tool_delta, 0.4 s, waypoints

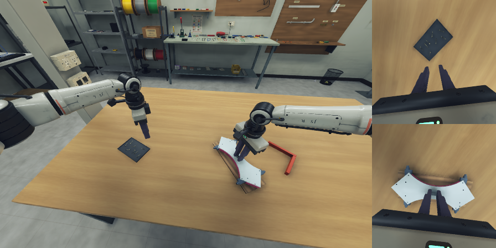R 248 514 315, 0 100 0, -36 0 93, 17. L -195 458 412, 1 100 0, -34 1 94, 33. Base. Head 0 44. Camera 563, 0 69 72, 100 0 0

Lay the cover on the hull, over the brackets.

R500501493500500500492 L500500500 B500500500
